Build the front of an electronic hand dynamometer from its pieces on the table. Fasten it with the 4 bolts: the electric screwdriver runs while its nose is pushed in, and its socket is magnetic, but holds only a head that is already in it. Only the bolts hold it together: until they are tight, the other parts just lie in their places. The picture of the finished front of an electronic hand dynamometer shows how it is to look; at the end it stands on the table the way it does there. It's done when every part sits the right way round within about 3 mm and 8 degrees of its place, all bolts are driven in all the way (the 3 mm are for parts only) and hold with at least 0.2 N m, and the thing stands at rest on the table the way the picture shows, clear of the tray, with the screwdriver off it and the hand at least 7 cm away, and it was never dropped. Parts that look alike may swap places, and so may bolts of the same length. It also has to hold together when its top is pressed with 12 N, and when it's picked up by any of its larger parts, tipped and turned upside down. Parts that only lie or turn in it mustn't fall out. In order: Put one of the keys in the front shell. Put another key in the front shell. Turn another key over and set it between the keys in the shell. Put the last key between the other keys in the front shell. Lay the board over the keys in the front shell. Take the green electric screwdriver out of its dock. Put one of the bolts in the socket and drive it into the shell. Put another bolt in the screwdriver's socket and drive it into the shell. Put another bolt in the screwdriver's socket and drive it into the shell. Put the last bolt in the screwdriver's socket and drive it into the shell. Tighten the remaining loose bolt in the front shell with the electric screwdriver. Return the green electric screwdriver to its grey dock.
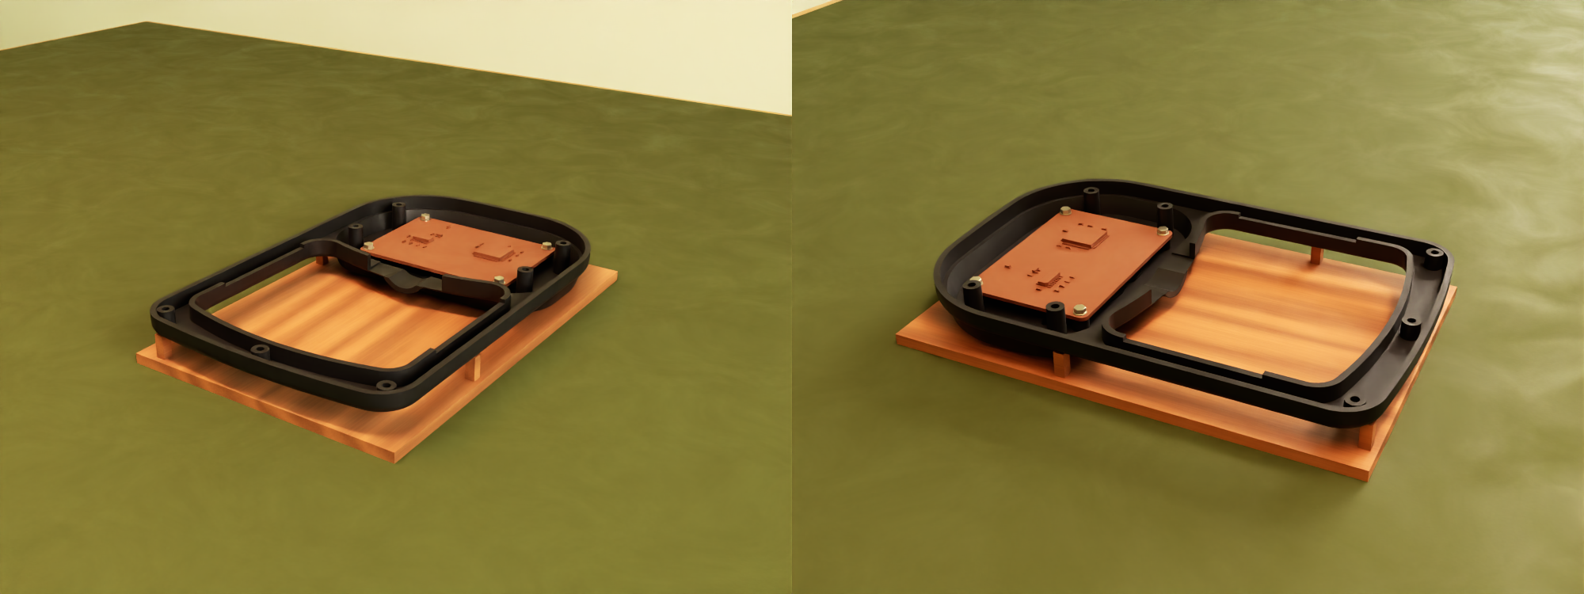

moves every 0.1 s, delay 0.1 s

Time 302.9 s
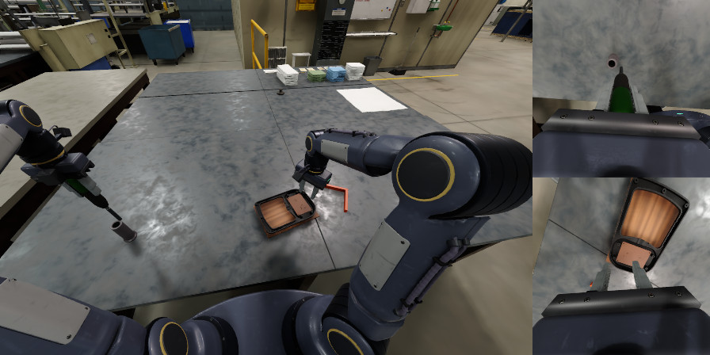C546 R539630357500600501424499565040e555535288 L374601333500600500599500516030e407542261 E491546

L549508502
L542507502
L534506501
L521503500
hold
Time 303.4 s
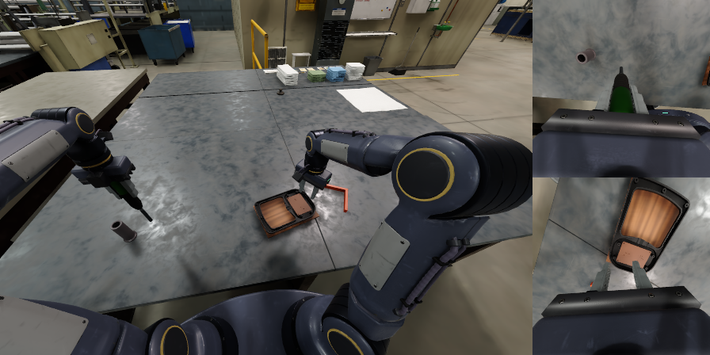C546 R539630357499600501424499565040e555535288 L398605334500600500599500516030e412539257 E491546

hold
hold
L501499499
hold
hold
B500496500
